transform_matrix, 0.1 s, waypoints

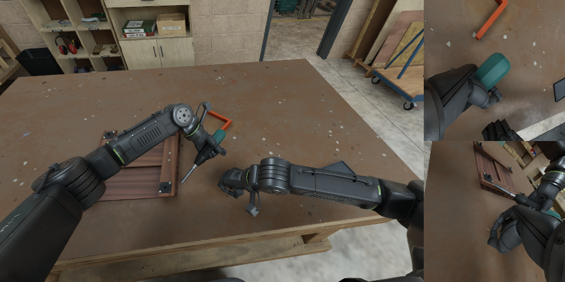R 385 -95 38, -1 -1 -100, 68 73 -1, 0, tips 15 34 90, 17 45 91, 5 37 56, -8 35 50, -18 34 45. L 504 -97 80, -59 -72 -37, -51 -2 86, 0, tips 11 -38 96, 18 -24 96, 6 -33 65, -8 -32 64, -19 -31 62. Base. Camera 132 -11 586, 65 -8 -76, -12 -99 0
right matrix: -0.733 0.680 -0.010 0.385 0.680 0.733 -0.006 -0.095 0.004 -0.011 -1.000 0.038; gripper: 0.000; thumb: 0.015 0.034 0.090; index: 0.017 0.045 0.091; middle: 0.005 0.037 0.056; ring: -0.008 0.035 0.050; little: -0.018 0.034 0.045
left matrix: 0.622 -0.513 -0.592 0.504 -0.698 -0.021 -0.715 -0.097 0.354 0.858 -0.371 0.080; gripper: 0.000; thumb: 0.011 -0.038 0.096; index: 0.018 -0.024 0.096; middle: 0.006 -0.033 0.065; ring: -0.008 -0.032 0.064; little: -0.019 -0.031 0.062
base: 0.000 0.000 0.000

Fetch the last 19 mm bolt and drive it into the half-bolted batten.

right matrix: -0.685 0.729 -0.011 0.394 0.729 0.685 -0.004 -0.065 0.005 -0.011 -1.000 0.035; thumb: 0.015 0.035 0.089; index: 0.016 0.043 0.089; ring: -0.008 0.035 0.049; little: -0.018 0.034 0.044
left matrix: 0.620 -0.442 -0.648 0.501 -0.726 -0.012 -0.687 -0.136 0.296 0.897 -0.328 0.070; thumb: 0.023 -0.055 0.089; index: 0.022 -0.005 0.079; middle: 0.006 -0.034 0.059; ring: -0.009 -0.034 0.055; little: -0.018 -0.033 0.050
base: 0.000 0.001 -0.001
